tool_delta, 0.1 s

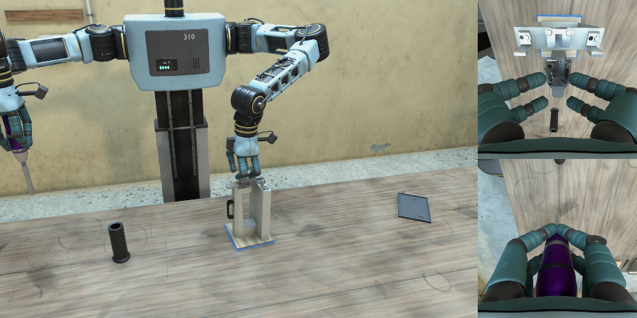R -500 348 746, 2 100 0, 22 -1 -98, 0, tips 20 -7 130, 19 5 131, -19 9 129, -19 -9 129. L 8 509 867, -7 100 0, 32 2 -95, 25, tips 19 20 109, 19 -20 109, -19 -20 109, -19 20 109. Base. Camera 709, 0 46 89, 100 0 0

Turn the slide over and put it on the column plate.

R500500499500500500500t499508496i500485492m500489495r500512495 L500500493500500500499t500499500i500500500m500501500r500500500 B500500500
